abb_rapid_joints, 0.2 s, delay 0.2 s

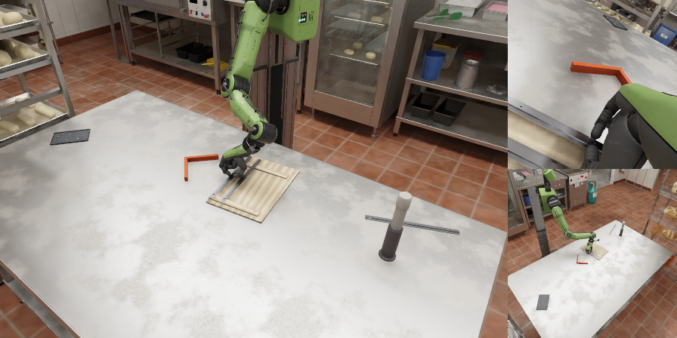R joints 12 31 74 -111 141, 368 -488 12, 9 -14 -99, -87 -49 -1, 3, tips 17 33 107, 18 58 108, 6 45 63, -10 43 56. Torso joints 736. Base. Camera 1331 -999 845, -68 43 -59, 53 85 0
MoveAbsJ [11.6,30.7,74.3,-111.3,141.0], vmax, fine, tool0;
g_MoveTo 3.5;
Set_thumb [17.2,33.2,106.7];
Set_index [18.4,58.3,107.8];
Set_middle [6.3,44.9,62.7];
Set_ring [-10.3,42.9,55.8];
Set_torso [735.6];
Set_base [0.0,0.0,0.0];

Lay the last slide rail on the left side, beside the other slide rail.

MoveAbsJ [11.5,30.6,74.3,-111.4,141.0], vmax, fine, tool0;
g_MoveTo 3.2;
Set_thumb [17.2,32.2,106.7];
Set_index [18.4,59.4,107.8];
Set_middle [6.3,44.7,62.4];
